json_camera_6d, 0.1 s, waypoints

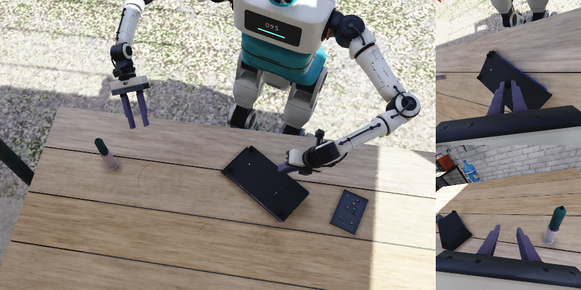R -283 -76 1674, 21 96 18, -93 14 35, 45. L 236 85 1650, -38 23 89, 92 21 34, 16. Base. Camera 1661, -4 -45 -89
{"right": {"position": [-0.283, -0.076, 1.674], "rotation": [-0.307, 0.243, -0.920, -0.928, 0.137, 0.346], "gripper": 0.045}, "left": {"position": [0.236, 0.085, 1.650], "rotation": [0.113, -0.949, 0.296, 0.917, 0.214, 0.336], "gripper": 0.016}, "base": [0.000, 0.000, 0.000]}

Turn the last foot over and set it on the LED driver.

{"right": {"position": [-0.338, -0.076, 1.667], "rotation": [-0.300, 0.254, -0.919, -0.954, -0.081, 0.289], "gripper": 0.048}, "left": {"position": [0.271, 0.113, 1.647], "rotation": [0.016, -0.930, 0.368, 0.985, 0.079, 0.156], "gripper": 0.000}, "base": [0.000, 0.000, 0.000]}
